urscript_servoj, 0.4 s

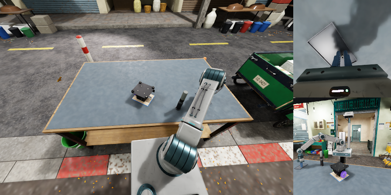R joints 37 65 -11 64 14 50 -24, 548 -449 15, 3 -1 -100, 44 90 0, 11. Torso joints 512. Base. Camera -1 142 757, 62 -6 -78, -10 -99 0
servoj([0.6499, 1.1402, -0.1912, 1.1217, 0.2404, 0.8670, -0.4217])
rq_move(230)
set_torso([0.512])
set_base([0.000, 0.000, 0.0000])

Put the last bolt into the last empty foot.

servoj([0.6489, 1.1416, -0.1914, 1.1191, 0.2403, 0.8680, -0.4202])
rq_move(255)
